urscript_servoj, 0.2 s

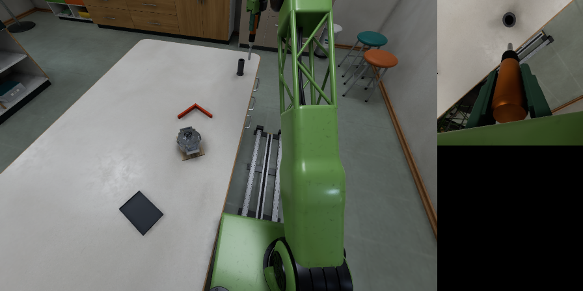R joints -12 51 52 0 77 -46, 1064 209 292, 0 1 -100, 84 -54 0, 32. Torso joints 574. Base. Head 10 55. Camera 11 207 725, 57 10 -82, 17 -98 0
servoj([-0.2063, 0.8908, 0.9036, -0.0009, 1.3502, -0.7971])
rq_move(177)
set_torso([0.574])
set_base([0.000, 0.000, 0.0000])
set_head([0.1738, 0.9586])

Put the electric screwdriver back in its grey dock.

servoj([-0.2307, 0.9764, 0.7182, -0.0027, 1.4437, -0.7689])
rq_move(254)
set_base([0.000, 0.000, 0.0001])
